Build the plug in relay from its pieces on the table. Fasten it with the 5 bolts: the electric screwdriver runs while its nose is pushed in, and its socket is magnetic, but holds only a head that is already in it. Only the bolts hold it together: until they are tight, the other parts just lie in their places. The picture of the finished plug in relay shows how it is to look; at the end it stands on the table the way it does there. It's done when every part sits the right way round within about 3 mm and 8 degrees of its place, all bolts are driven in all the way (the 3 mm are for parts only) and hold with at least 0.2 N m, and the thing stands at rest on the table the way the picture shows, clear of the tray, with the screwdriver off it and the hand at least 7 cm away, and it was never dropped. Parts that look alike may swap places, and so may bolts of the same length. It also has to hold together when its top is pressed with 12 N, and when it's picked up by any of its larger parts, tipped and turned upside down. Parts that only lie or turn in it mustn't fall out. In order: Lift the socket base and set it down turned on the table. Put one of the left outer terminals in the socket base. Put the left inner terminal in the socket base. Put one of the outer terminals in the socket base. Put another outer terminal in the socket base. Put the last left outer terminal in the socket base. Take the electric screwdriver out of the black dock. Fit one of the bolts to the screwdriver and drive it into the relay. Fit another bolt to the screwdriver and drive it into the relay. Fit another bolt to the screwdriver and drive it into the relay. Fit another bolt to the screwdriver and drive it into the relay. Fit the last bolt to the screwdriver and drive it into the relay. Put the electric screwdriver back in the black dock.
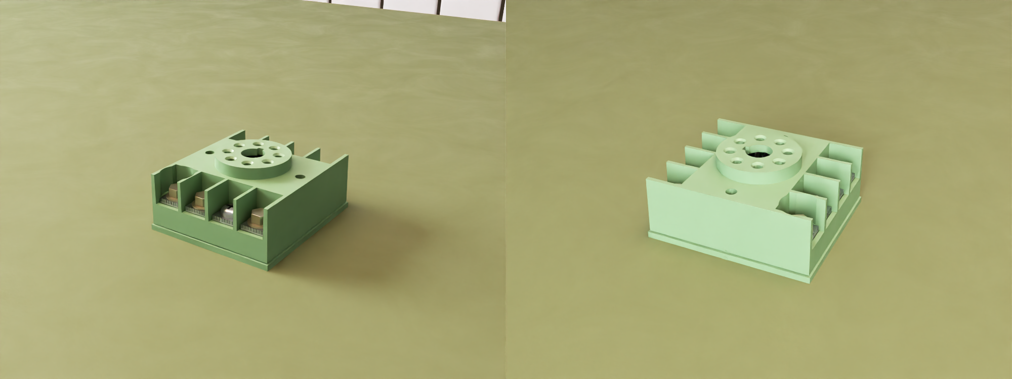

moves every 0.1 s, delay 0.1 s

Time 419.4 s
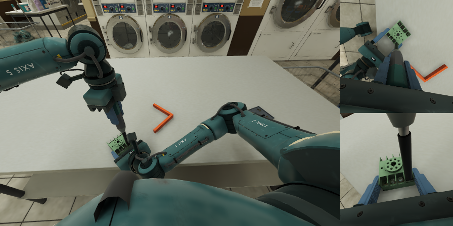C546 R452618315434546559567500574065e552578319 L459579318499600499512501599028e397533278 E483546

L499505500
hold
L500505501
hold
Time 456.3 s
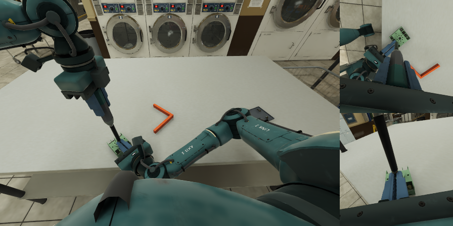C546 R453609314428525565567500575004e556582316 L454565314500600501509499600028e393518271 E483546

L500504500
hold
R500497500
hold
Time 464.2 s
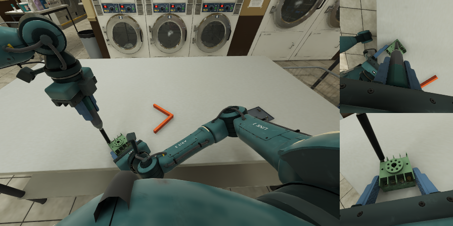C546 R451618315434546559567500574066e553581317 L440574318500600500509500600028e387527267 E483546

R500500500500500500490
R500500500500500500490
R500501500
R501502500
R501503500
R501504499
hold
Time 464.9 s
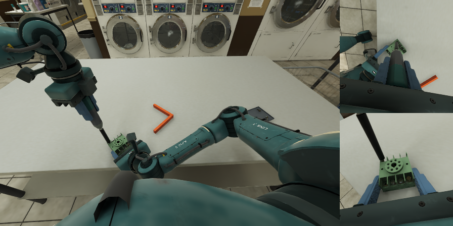C546 R451619315434546559567500574065e553581317 L440574318500600500509500600028e387527267 E483546

hold
hold
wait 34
L501499501
L501499502
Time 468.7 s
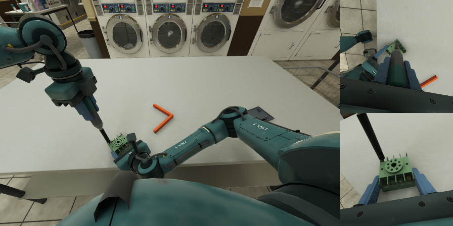C546 R451619315434545560567500574065e553581317 L440574318500600500509500600028e387527267 E483546

hold
L500500501
hold
hold
hold
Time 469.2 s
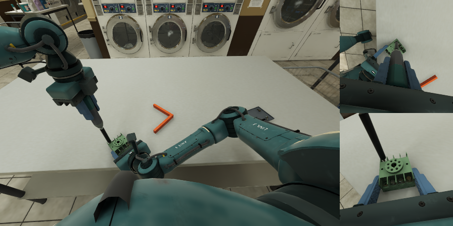C546 R451619315434545560567500574065e553581317 L441574318500600500509500600028e387527267 E483546

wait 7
L500499500
hold
hold
hold
hold
hold
hold
L500500500
L500502500
L500505500
L500506500
L500505500
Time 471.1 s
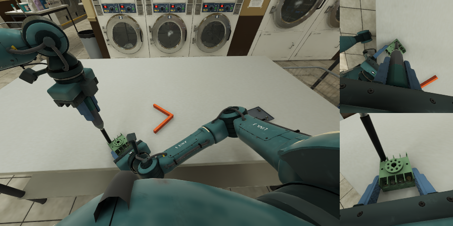C546 R451619315434545560567500574065e553581317 L441576318500600500509500600028e387528267 E483546

L500506500
L500505500500500499500
L500504500
hold
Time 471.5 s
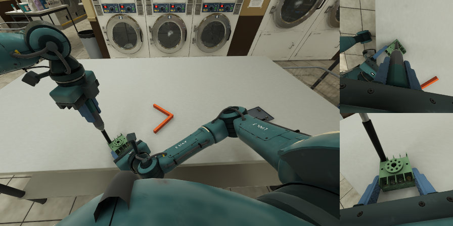C546 R451619315434546560567500574065e553581317 L441577318500600500509500600028e387529267 E483546

L500504501
L500505501
hold
L501504500
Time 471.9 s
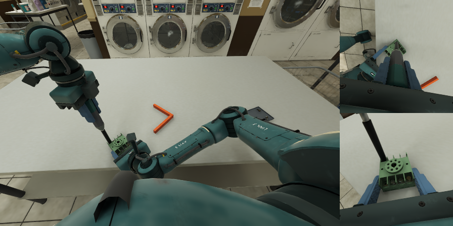C546 R451619315434545560567500574065e553581317 L441577319500600500509500600028e386529267 E483546

hold
L501505500
hold
hold
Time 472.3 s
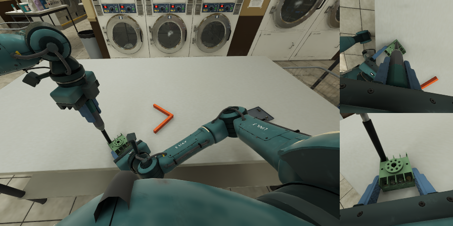C546 R451619315434545560567500574065e553581317 L441577319500600500509500600028e386529267 E483546

L501505500
hold
hold
L501505500
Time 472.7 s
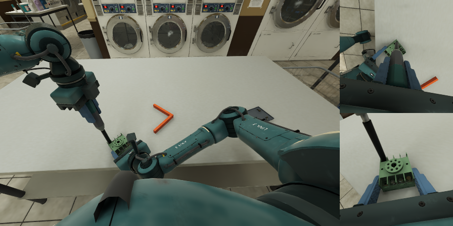C546 R451619315434545560567500574065e553581317 L441578319499600500509500600028e386529267 E483546

hold
hold
L501505500
hold
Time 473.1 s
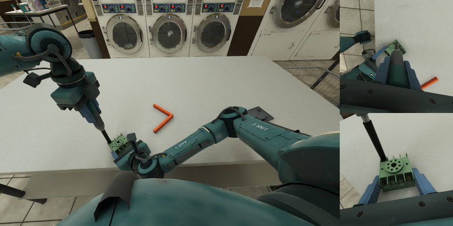C546 R451619315434545560567500574065e553581317 L441578319499600500509500600028e386529267 E483546

hold
L501506500
hold
L501505500
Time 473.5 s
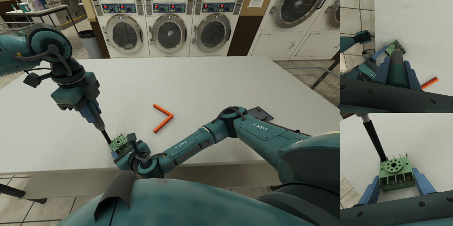C546 R451619315434545560567500574065e553581317 L441578319499600500509500600028e387529268 E483546

hold
hold
hold
L500506500
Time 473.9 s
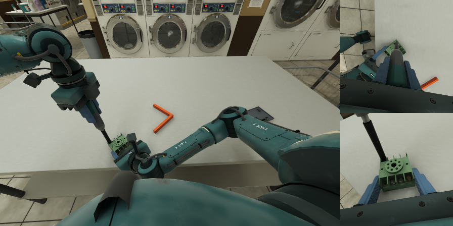C546 R451619315434545560567500574065e553581317 L441578319499600500509500600028e386529268 E483546

R500504500
hold
L501505500
hold
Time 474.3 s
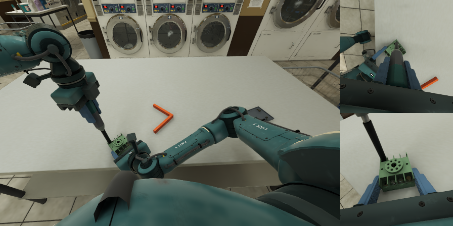C546 R451619315434545560567500574065e553581317 L440578319499600500509500600028e386529267 E483546

hold
L501506500
hold
hold
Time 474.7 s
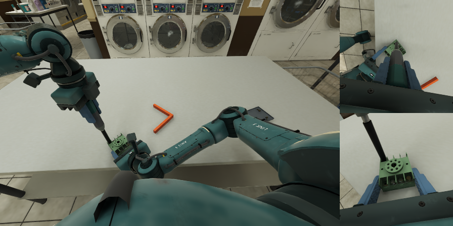C546 R451619315434545560567500574065e553581317 L441578319499600500509500600028e386529268 E483546

L500505500
hold
L501506500
hold
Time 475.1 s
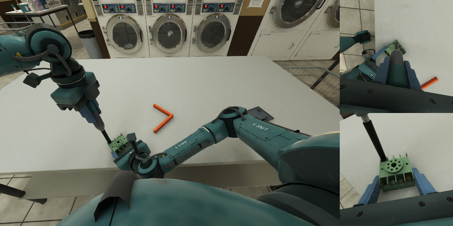C546 R451619315434545560567500574065e553581317 L440578319499600500509500600028e386529267 E483546

hold
hold
hold
hold
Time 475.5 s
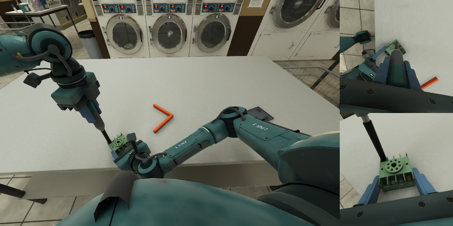C546 R451619315434545560567500574065e553581317 L441578319499600500509500600028e386529268 E483546

Le501541505
hold
hold
L500505500
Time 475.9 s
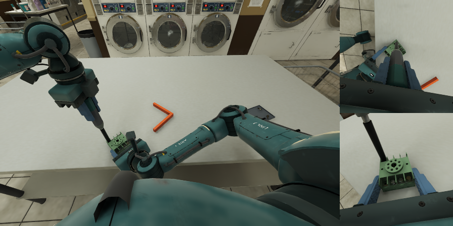C546 R451616315434545560567500574065e553580318 L441575319499600500509500600028e387536269 E483546

hold
hold
hold
L501506500
